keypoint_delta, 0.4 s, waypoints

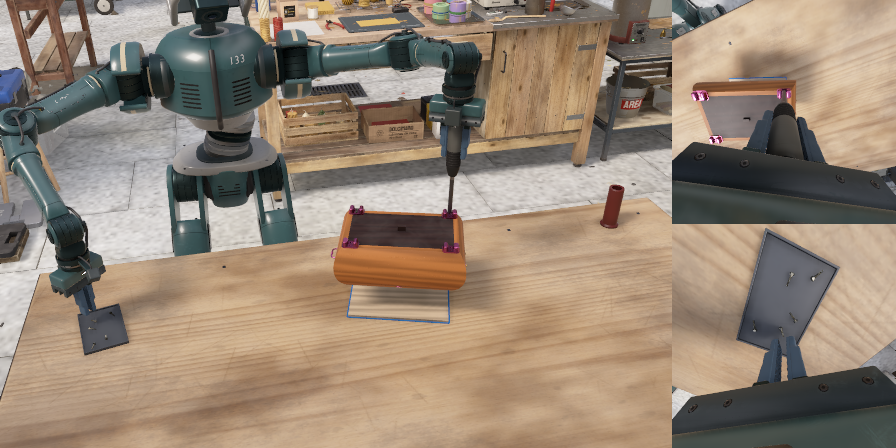R -592 950 1196, 0 100 1, -51 1 -86, 9. L 243 642 1328, 0 100 -1, 93 0 -37, 32. Base. Camera 994, -1 53 85, 100 3 0

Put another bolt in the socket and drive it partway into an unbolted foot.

R501500499501500505497500497 L501507499471500513530500489 B500500500
